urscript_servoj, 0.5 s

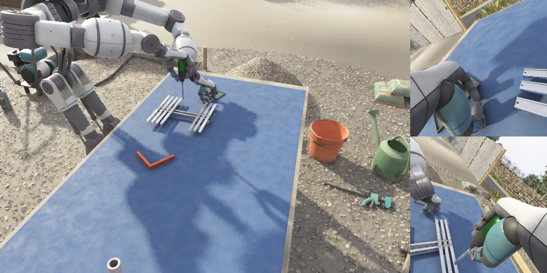R joints 134 58 -120 111 95 -27 -1, 719 -172 329, 16 13 -98, 62 76 20, 21, tips 22 36 154, 34 77 155, 9 78 154. L joints 87 39 -96 96 31 -87 116, 738 207 1, 2 3 -100, -68 -73 -4, 0, tips 24 -43 133, 27 -73 135, 9 -54 92. Torso joints 490. Base. Camera 1231 -1426 968, -24 77 -59, 95 31 2
servoj([2.3395, 1.0207, -2.0937, 1.9435, 1.6626, -0.4764, -0.0164]) # right
rq_move(209) # right
set_thumb([0.022, 0.036, 0.154]) # right
set_index([0.034, 0.077, 0.155]) # right
set_middle([0.009, 0.078, 0.154]) # right
servoj([1.5204, 0.6760, -1.6691, 1.6825, 0.5440, -1.5269, 2.0245]) # left
rq_move(255) # left
set_thumb([0.024, -0.043, 0.133]) # left
set_index([0.027, -0.073, 0.135]) # left
set_middle([0.009, -0.054, 0.092]) # left
set_torso([0.490])
set_base([0.000, 0.000, 0.0000])

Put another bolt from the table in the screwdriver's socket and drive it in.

servoj([2.3410, 1.0212, -2.0935, 1.9447, 1.6622, -0.4776, -0.0151]) # right
rq_move(242) # right
set_thumb([0.024, 0.063, 0.145]) # right
set_index([0.031, 0.063, 0.150]) # right
set_middle([0.009, 0.065, 0.148]) # right
servoj([1.5166, 0.6738, -1.6680, 1.6780, 0.5413, -1.5245, 2.0244]) # left
set_index([0.026, -0.073, 0.135]) # left
set_base([0.000, 0.000, 0.0001])
